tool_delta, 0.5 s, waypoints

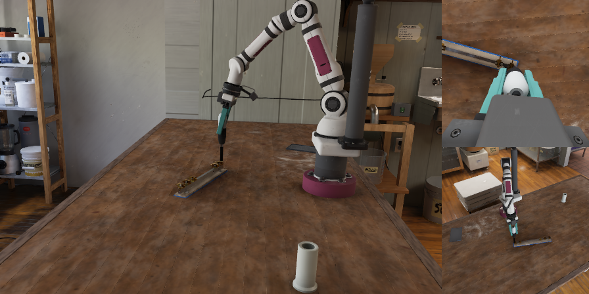R 8 315 1458, -23 97 4, 25 2 97, 30. Camera 470, 1 25 97, 100 -2 0

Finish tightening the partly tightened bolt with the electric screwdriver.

R499500503500500500490
